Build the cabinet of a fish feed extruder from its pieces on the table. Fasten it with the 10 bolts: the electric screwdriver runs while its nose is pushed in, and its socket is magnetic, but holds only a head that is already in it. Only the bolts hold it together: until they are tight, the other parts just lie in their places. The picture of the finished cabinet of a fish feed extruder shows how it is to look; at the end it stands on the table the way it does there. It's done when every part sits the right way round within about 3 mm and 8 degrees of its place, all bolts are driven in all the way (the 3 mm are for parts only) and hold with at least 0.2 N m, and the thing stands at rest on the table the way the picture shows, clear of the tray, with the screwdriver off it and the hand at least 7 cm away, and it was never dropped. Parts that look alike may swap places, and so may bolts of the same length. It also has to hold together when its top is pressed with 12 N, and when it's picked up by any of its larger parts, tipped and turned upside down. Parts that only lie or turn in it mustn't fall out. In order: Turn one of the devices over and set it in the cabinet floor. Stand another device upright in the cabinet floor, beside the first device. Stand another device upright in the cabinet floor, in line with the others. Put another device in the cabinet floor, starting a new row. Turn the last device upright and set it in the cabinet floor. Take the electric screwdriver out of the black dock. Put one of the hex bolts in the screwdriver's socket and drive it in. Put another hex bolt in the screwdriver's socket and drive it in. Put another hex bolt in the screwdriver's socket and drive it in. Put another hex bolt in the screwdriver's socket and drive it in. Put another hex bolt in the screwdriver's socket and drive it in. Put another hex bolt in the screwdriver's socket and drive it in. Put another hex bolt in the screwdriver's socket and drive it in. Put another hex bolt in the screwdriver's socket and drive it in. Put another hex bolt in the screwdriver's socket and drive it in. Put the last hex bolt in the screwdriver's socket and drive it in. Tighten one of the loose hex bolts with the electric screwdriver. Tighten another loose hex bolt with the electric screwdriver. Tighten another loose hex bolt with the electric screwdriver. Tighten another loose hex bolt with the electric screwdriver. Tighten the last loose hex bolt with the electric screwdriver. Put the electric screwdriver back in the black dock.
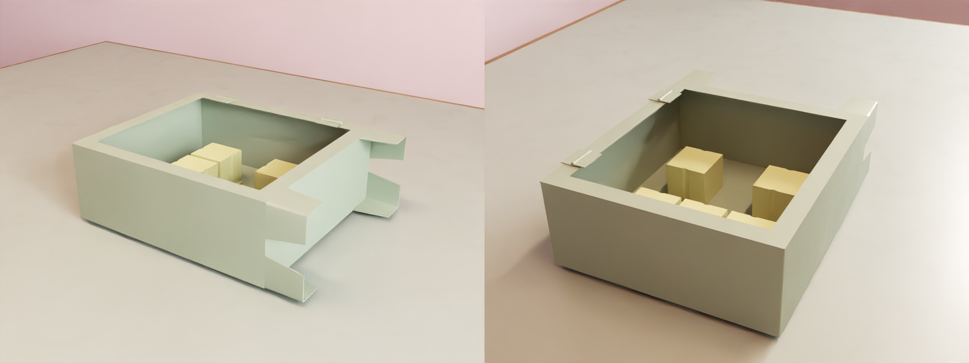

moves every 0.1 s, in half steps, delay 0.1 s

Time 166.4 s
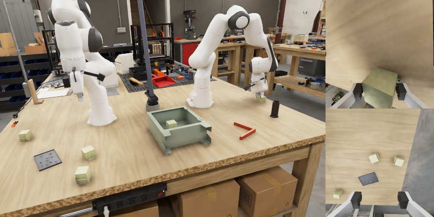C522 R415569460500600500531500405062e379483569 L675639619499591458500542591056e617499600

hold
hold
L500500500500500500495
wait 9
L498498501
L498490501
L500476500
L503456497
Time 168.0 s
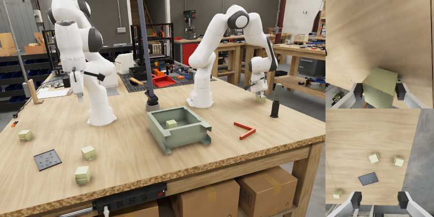C522 R415569460500600500531500405062e379483569 L675638619500590457500543590055e617499601

L504436499
L503416500
L501402502
L500396500
L500396500
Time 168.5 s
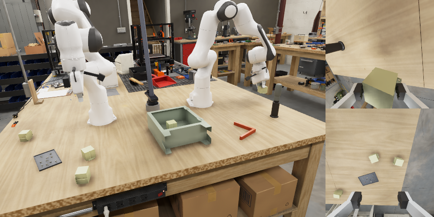C522 R415569460500600500531500405062e379483569 L675618619500591458499542591055e601488612

L500396503
L498396504498502501500
L497396505
L497396503
L499394496500502500500
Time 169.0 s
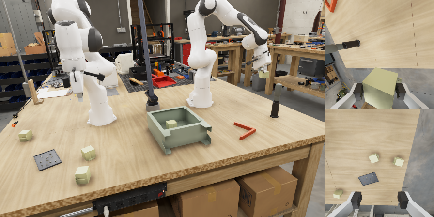C522 R414569460500600500531500405062e379483569 L675591619500591458500542591055e575483638

L502404475503510497500
L506428442506524492500
L510460413511536488500
L513484397512544487500
L514498393511544485500
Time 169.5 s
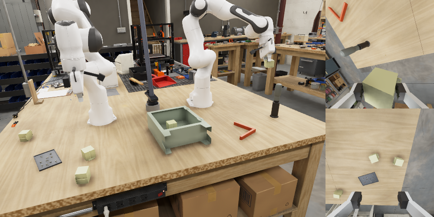C522 R415569460500600500531500405062e379483569 L676572606498593464520536591055e565484643

L513502392511544485500
L510502392512544487500
L507500391512544490500
L494500397511542491500
L468498407509534492500
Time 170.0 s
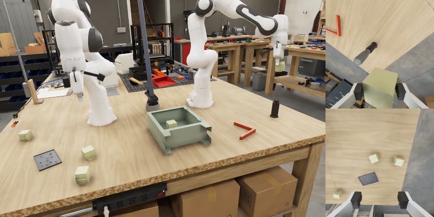C522 R415569460499600500531500405062e379483569 L679572577496597476559522578055e576482632

L446498415505528493500
L430498421505524496500
L422502424506522498500
L424500423506520498500
L425500422504522499500
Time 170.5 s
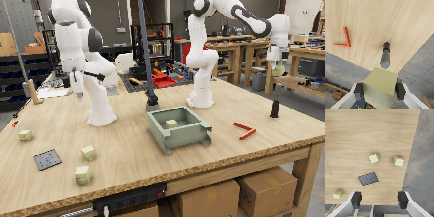C522 R414569460500600500531500405062e379483569 L663573555496599484577514562055e575482630

L427500423504522499500
L426500429504522499500
L425502430504522499500
L423504429504522499500
L422504424504522499500
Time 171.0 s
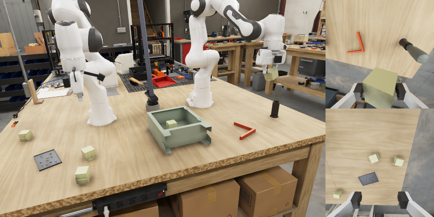C522 R415569460500600500531500405062e379483569 L643573536494599489588510546055e573481628

L424502423504522499500
L427500423504522499500
L430500423506522500500
L428502425504522502500
L425502430504522502500
